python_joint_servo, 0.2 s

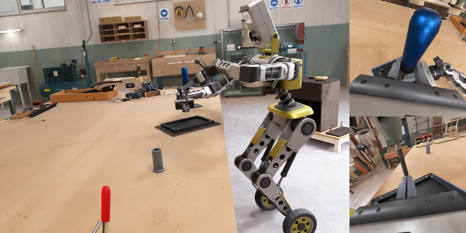R joints 48 31 -51 74 -47 56 -83, 530 -29 99, 8 99 -12, 100 -9 0, 2. L joints 95 27 -88 112 -140 66 72, 530 -21 231, 79 -37 -49, -42 -91 0, 34. Torso joints 301. Base. Camera 937 1622 521, -19 -95 -26, -97 22 -8
right.servo_j([0.835, 0.544, -0.886, 1.288, -0.821, 0.979, -1.445])
right.gripper.move(0.002)
left.servo_j([1.659, 0.474, -1.531, 1.959, -2.448, 1.148, 1.255])
left.gripper.move(0.034)
torso.move(0.301)
base.move(0.000, 0.000, 0.000)

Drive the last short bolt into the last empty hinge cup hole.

right.servo_j([0.832, 0.542, -0.884, 1.286, -0.819, 0.980, -1.451])
right.gripper.move(0.004)
left.servo_j([1.659, 0.473, -1.551, 1.963, -2.462, 1.140, 1.273])
left.gripper.move(0.024)
torso.move(0.304)
